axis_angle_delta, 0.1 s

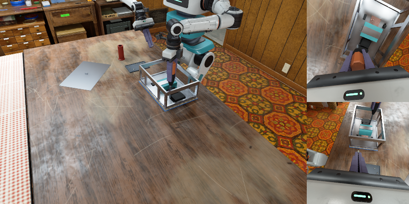R 389 41 919, 10 66 -74, 98 -17 -2, 2. L 531 389 915, 0 1 -100, -94 -34 -1, 34. Base. Camera 1174 1041 1522, -48 -59 -65, -78 63 0

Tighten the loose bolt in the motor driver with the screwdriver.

right position: 0.0 0.0 0.0; gripper: 0.0
left position: 0.0 0.0 -0.5; rotation: -0.91 -0.36 -0.22 0.2; gripper: 2.4
base: 0.0 0.0 0.0
